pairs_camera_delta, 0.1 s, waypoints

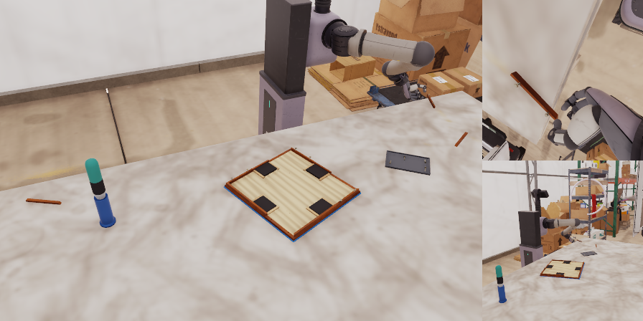R 814 -292 1854, 99 12 -9, -4 79 61, 11, tips 14 23 90, 15 56 91, 5 36 62, -8 33 56. Base. Camera 914, 0 -79 -61

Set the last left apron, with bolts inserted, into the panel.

position x=-7 y=-13 z=-10 rotation rx=+1.5 ry=-8.0 rz=+10.3 grip=+1 thumb thumb_x=+0 thumb_y=+0 thumb_z=+0 index index_x=+0 index_y=+0 index_z=+0 middle middle_x=+0 middle_y=+0 middle_z=+0 ring ring_x=+0 ring_y=+0 ring_z=+0 | base forward=+1 left=+0 turn_left=+0.0
